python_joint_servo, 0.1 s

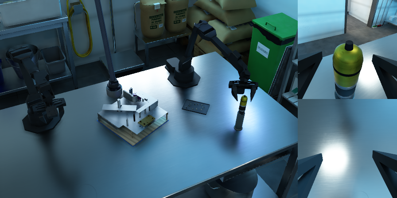R joints 10 -17 113 0 85 10, 322 -425 200, 0 0 -100, 1 100 0, 66. L joints -20 15 101 86 47 73, 603 505 201, 80 -49 -35, -52 -85 0, 66. Camera 1635 -504 1308, -71 32 -63, 42 91 -1
right.servo_j([0.170, -0.304, 1.969, 0.001, 1.476, 0.180])
right.gripper.move(0.066)
left.servo_j([-0.343, 0.257, 1.767, 1.498, 0.823, 1.274])
left.gripper.move(0.066)

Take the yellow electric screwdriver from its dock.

left.servo_j([-0.343, 0.257, 1.767, 1.498, 0.823, 1.272])
left.gripper.move(0.047)
